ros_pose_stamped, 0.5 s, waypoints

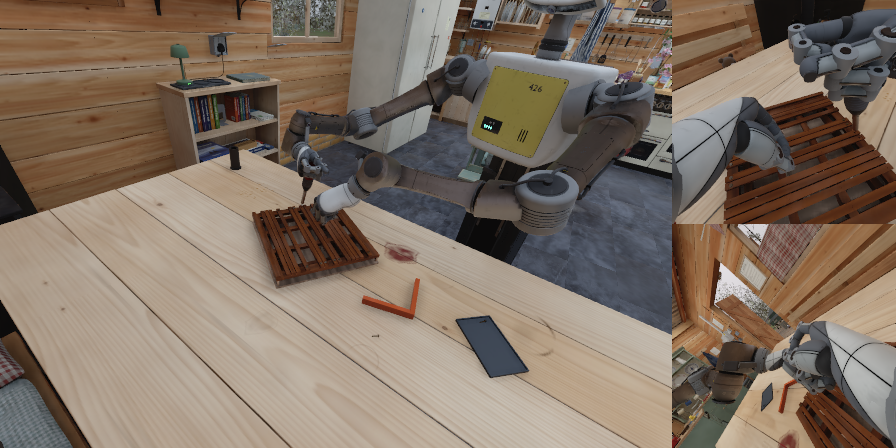R 640 -174 231, -48 87 -10, 87 49 2, 0, tips 25 84 119, 25 83 97, 6 38 67, -12 34 63. L 681 -136 113, -17 -42 -89, -98 18 11, 0, tips 19 -46 122, 19 -57 124, 7 -47 74, -11 -44 67. Base. Camera 1104 475 605, -50 -65 -57, -83 55 9
right_pose: {position: {x: 0.6396, y: -0.1743, z: 0.2312}, orientation: {x: -0.369, y: -0.642, z: -0.347, w: 0.575}}
right_gripper: {position: 0.0000}
right_thumb: {thumb_x: 0.0253, thumb_y: 0.0837, thumb_z: 0.1193}
right_index: {index_x: 0.0255, index_y: 0.0826, index_z: 0.0973}
right_middle: {middle_x: 0.0058, middle_y: 0.0384, middle_z: 0.0665}
right_ring: {ring_x: -0.0122, ring_y: 0.0337, ring_z: 0.0626}
left_pose: {position: {x: 0.6809, y: -0.1360, z: 0.1130}, orientation: {x: 0.630, y: -0.741, z: 0.105, w: 0.208}}
left_gripper: {position: 0.0000}
left_thumb: {thumb_x: 0.0190, thumb_y: -0.0463, thumb_z: 0.1218}
left_index: {index_x: 0.0195, index_y: -0.0568, index_z: 0.1236}
left_middle: {middle_x: 0.0069, middle_y: -0.0470, middle_z: 0.0740}
left_ring: {ring_x: -0.0108, ring_y: -0.0443, ring_z: 0.0665}
base: {forward: 0.0000, left: 0.0000, turn_left: 0.000}

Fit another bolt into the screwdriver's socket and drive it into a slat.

right_pose: {position: {x: 0.6375, y: -0.1721, z: 0.2252}, orientation: {x: -0.370, y: -0.644, z: -0.345, w: 0.573}}
right_gripper: {position: 0.0005}
right_thumb: {thumb_x: 0.0282, thumb_y: 0.0961, thumb_z: 0.1089}
right_index: {index_x: 0.0252, index_y: 0.0769, index_z: 0.0957}
right_middle: {middle_x: 0.0058, middle_y: 0.0405, middle_z: 0.0627}
right_ring: {ring_x: -0.0126, ring_y: 0.0361, ring_z: 0.0598}
left_pose: {position: {x: 0.6808, y: -0.1360, z: 0.1131}, orientation: {x: 0.631, y: -0.740, z: 0.105, w: 0.208}}
left_gripper: {position: 0.0002}
left_thumb: {thumb_x: 0.0191, thumb_y: -0.0475, thumb_z: 0.1213}
left_index: {index_x: 0.0199, index_y: -0.0543, index_z: 0.1226}
left_middle: {middle_x: 0.0064, middle_y: -0.0473, middle_z: 0.0737}
left_ring: {ring_x: -0.0108, ring_y: -0.0443, ring_z: 0.0666}
